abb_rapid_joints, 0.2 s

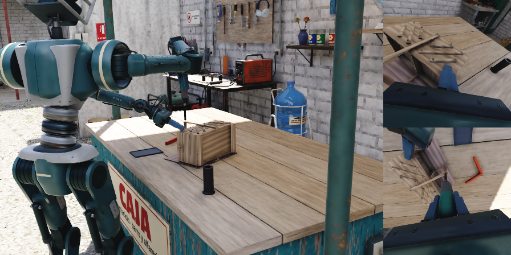R joints 86 40 -73 79 -105 100 -110, 571 -275 333, 13 -10 -99, 58 82 0, 32. L joints 66 -12 -102 62 -94 12 -16, 421 -312 169, 12 -88 -47, -99 -13 0, 0. Torso joints 467. Base. Camera -1197 -972 599, 91 34 -24, 35 -94 -3
T_ROB_R: MoveAbsJ [86.1,40.4,-73.2,78.5,-105.2,100.2,-109.6], vmax, fine, tool0;
T_ROB_R: g_MoveTo 32.0;
T_ROB_L: MoveAbsJ [65.9,-11.7,-101.7,61.9,-94.0,12.1,-16.0], vmax, fine, tool0;
T_ROB_L: g_MoveTo 0.0;
Set_torso [466.9];
Set_base [0.0,0.0,0.0];

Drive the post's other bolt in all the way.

T_ROB_R: MoveAbsJ [86.2,40.0,-73.5,78.3,-105.7,100.2,-109.6], vmax, fine, tool0;
T_ROB_R: g_MoveTo 0.0;
T_ROB_L: MoveAbsJ [65.9,-11.8,-101.7,61.7,-93.9,12.3,-16.2], vmax, fine, tool0;
Set_base [0.2,0.1,0.0];
